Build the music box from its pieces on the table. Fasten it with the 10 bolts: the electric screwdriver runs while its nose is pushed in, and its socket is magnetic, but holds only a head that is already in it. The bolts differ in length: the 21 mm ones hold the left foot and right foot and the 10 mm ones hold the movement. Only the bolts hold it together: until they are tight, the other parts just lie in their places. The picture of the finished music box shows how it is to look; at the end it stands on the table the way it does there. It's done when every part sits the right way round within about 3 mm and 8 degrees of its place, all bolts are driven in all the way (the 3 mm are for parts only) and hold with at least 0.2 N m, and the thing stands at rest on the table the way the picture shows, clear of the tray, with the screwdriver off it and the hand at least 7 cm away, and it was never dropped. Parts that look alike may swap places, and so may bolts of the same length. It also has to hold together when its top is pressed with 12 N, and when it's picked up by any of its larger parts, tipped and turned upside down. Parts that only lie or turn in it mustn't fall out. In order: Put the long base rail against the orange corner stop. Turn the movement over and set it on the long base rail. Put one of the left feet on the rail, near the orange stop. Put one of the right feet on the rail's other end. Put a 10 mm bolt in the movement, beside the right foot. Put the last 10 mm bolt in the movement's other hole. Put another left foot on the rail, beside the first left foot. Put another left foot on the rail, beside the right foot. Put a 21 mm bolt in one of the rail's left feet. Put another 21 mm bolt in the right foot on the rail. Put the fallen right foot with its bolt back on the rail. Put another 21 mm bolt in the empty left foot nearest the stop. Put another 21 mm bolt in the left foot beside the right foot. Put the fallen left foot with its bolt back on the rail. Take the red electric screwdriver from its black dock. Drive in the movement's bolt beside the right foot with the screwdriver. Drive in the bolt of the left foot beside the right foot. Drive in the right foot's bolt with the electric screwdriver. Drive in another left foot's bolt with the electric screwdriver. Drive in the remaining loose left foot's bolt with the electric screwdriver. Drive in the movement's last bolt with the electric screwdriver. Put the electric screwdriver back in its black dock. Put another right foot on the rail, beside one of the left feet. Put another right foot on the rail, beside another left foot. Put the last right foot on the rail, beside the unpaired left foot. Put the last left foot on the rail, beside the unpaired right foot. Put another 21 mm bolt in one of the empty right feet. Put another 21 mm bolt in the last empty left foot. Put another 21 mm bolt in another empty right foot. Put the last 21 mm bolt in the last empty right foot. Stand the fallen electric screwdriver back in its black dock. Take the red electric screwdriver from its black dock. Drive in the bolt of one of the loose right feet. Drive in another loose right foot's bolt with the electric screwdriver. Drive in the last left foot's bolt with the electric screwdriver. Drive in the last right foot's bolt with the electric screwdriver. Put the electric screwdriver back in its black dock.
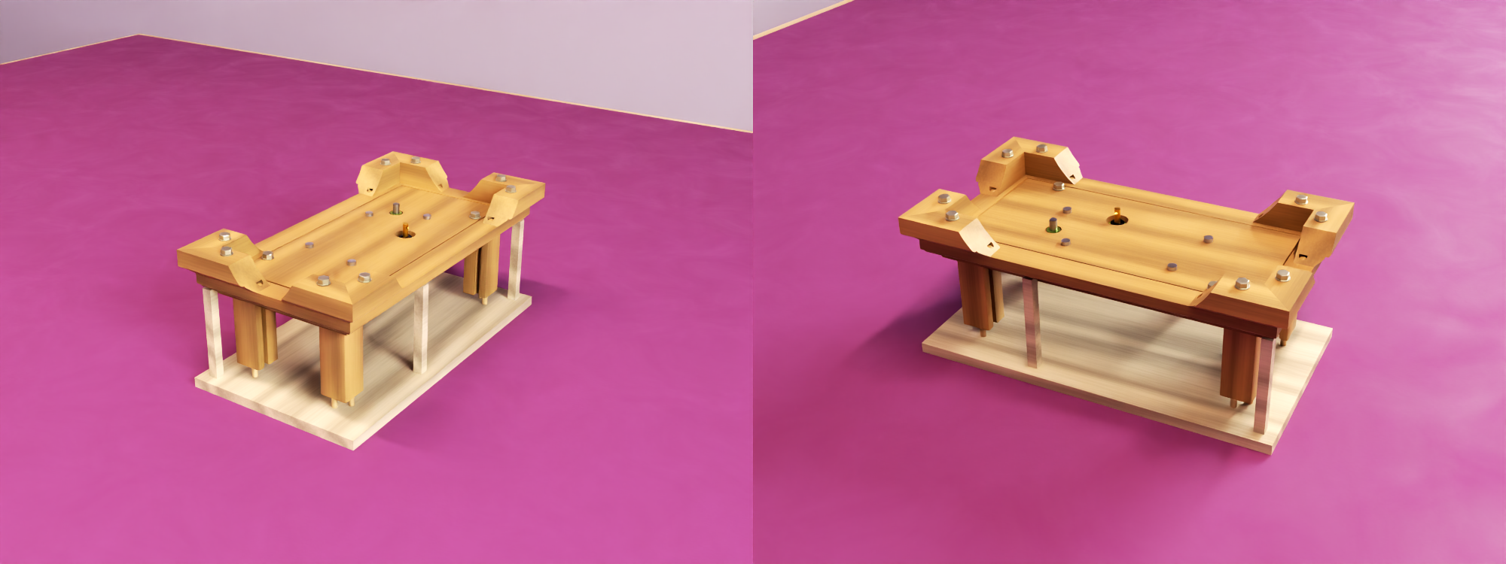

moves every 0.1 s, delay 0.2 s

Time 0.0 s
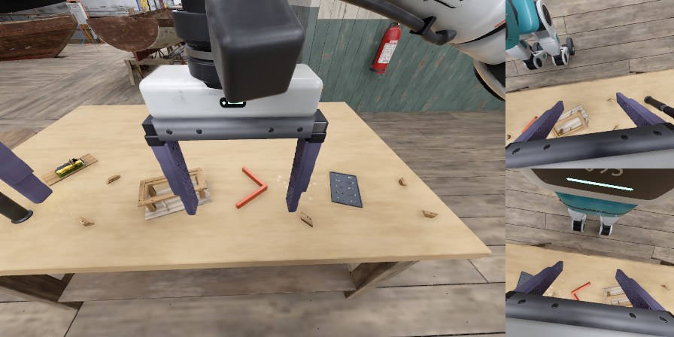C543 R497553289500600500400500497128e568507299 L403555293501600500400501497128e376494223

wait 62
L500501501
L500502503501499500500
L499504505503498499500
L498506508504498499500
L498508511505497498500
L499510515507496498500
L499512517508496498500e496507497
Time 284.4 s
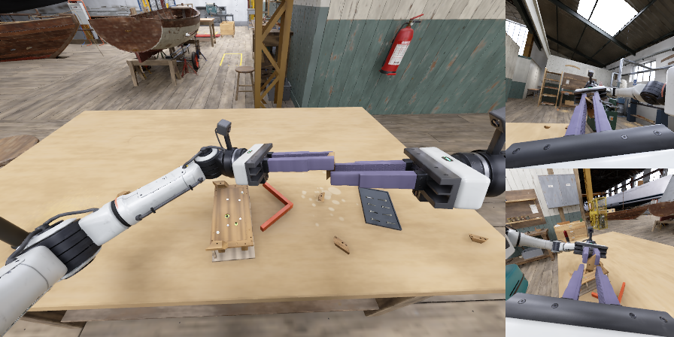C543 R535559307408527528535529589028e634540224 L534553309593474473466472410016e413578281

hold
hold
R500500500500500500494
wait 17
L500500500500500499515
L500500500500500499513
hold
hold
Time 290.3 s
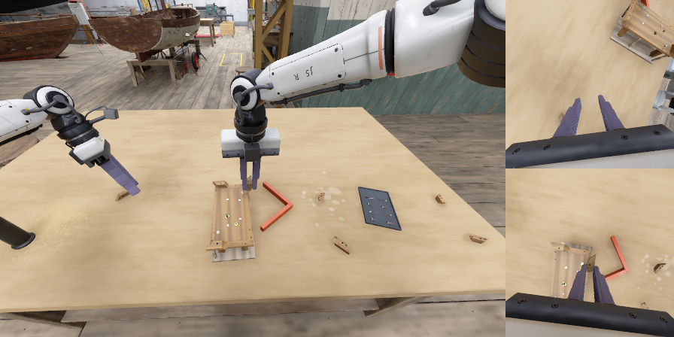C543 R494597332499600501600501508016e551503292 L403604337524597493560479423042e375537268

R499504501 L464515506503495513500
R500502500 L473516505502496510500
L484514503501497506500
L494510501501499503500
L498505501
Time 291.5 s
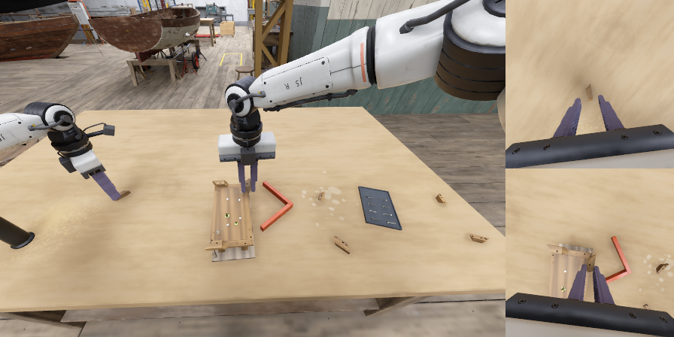C543 R494599332500600500600500508016e550504292 L384614341499600500571501430042e374538267

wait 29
L500501500500500500487
R500500501 L501504500
R500501502500501500500 L502509501
R499502503 L502513502500499500500
R499502503500501500500 L501514502
R500502502 L500510501
R500502501 L499506500
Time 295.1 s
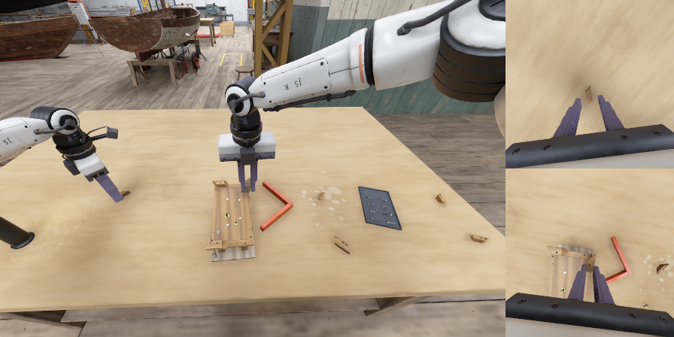C543 R493600333500600500600500507016e550505293 L385618342500600500572501430042e375540268

R500501500 L500503500
R499501499
R500500499 L500500500
R501500499
R501500501
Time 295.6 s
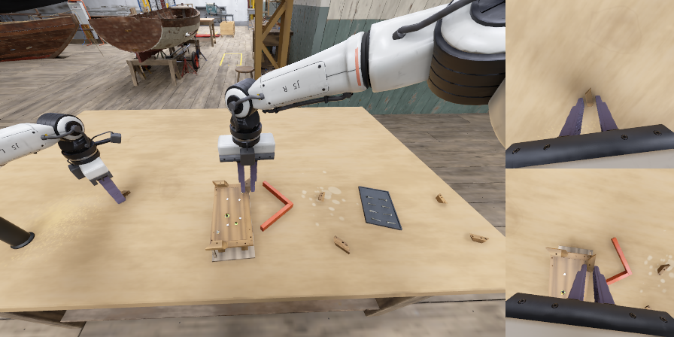C543 R493600333500600500600500506016e550505293 L384621342499600500572501430029e376540268

R500501501
hold
R499501499
R500501499
R500502500
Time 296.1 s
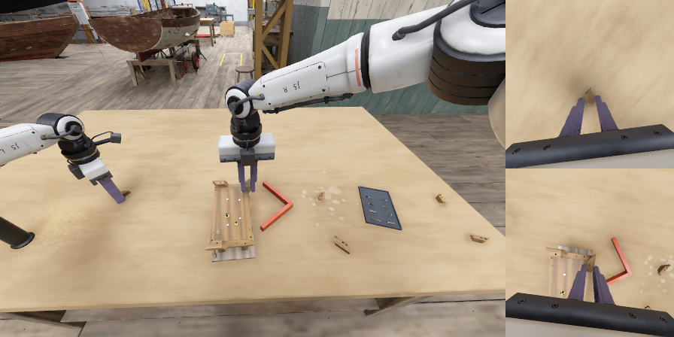C543 R493601333500600500600500506016e550505293 L384621342500600500572501430029e375540268

hold
hold
L500500500500500500480
hold
hold
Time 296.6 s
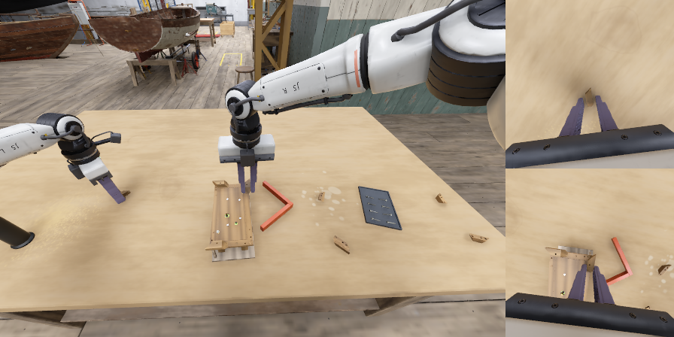C543 R493601333500600500600500506016e550505293 L384621342500600501572501430029e375540268

hold
hold
hold
L500501500
L500501500500500500495
